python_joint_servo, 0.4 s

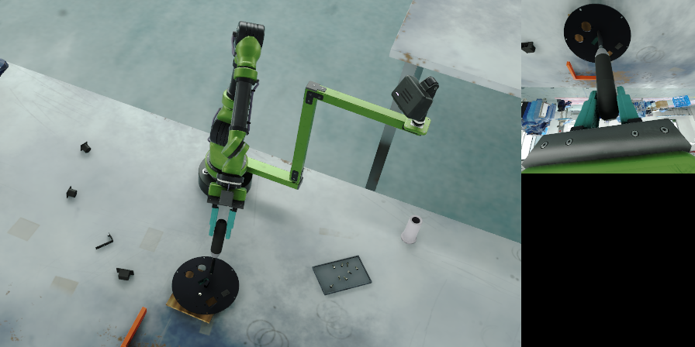R joints 1 -18 23 141 -10 15 8, 333 123 968, 67 14 -73, -28 96 -8, 32. Camera 1297 494 2383, -64 -19 -75, -37 92 9
arm.servo_j([0.019, -0.322, 0.410, 2.469, -0.177, 0.264, 0.137])
arm.gripper.move(0.032)

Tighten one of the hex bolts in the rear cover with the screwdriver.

arm.servo_j([0.025, -0.340, 0.426, 2.484, -0.177, 0.255, 0.153])
arm.gripper.move(0.000)
